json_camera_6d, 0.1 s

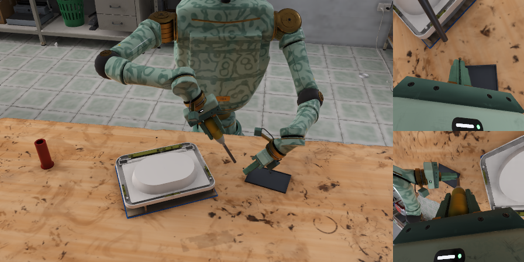R 64 5 1199, 49 73 47, -86 47 17, 33. L 179 139 1286, -61 57 55, 55 -20 81, 2. Base. Camera 937, 0 -80 -60
{"right": {"position": [0.064, 0.005, 1.199], "rotation": [0.102, 0.492, -0.865, -0.865, 0.474, 0.167], "gripper": 0.033}, "left": {"position": [0.179, 0.139, 1.286], "rotation": [-0.568, -0.800, 0.195, 0.554, -0.196, 0.809], "gripper": 0.002}, "base": [0.000, 0.000, 0.000]}

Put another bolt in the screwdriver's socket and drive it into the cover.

{"right": {"position": [0.064, 0.004, 1.199], "rotation": [0.102, 0.491, -0.865, -0.864, 0.475, 0.168], "gripper": 0.000}, "left": {"position": [0.172, 0.135, 1.284], "rotation": [-0.651, -0.759, -0.028, 0.385, -0.361, 0.849], "gripper": 0.000}, "base": [0.000, 0.000, 0.000]}
